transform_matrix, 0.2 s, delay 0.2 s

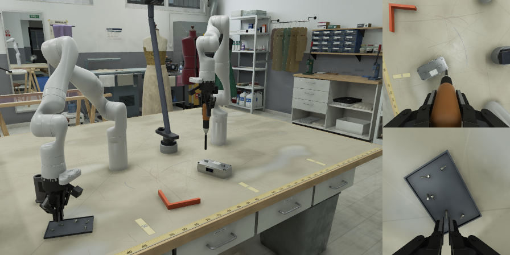R 424 -696 46, -3 -2 -100, 62 -78 0, 8. L 311 24 287, 1 -1 -100, -99 14 -1, 36. Camera 1424 -866 599, -78 56 -27, 58 81 0
right matrix: 0.784 0.620 -0.030 0.424 0.620 -0.784 -0.023 -0.696 -0.038 -0.001 -0.999 0.046; gripper: 0.008
left matrix: -0.142 -0.990 0.007 0.311 -0.990 0.142 -0.012 0.024 0.011 -0.009 -1.000 0.287; gripper: 0.036

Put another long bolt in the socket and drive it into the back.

right matrix: 0.784 0.620 -0.030 0.423 0.619 -0.785 -0.023 -0.697 -0.038 -0.001 -0.999 0.042; gripper: 0.009
left matrix: -0.142 -0.990 0.007 0.311 -0.990 0.142 -0.012 0.024 0.011 -0.009 -1.000 0.288; gripper: 0.020
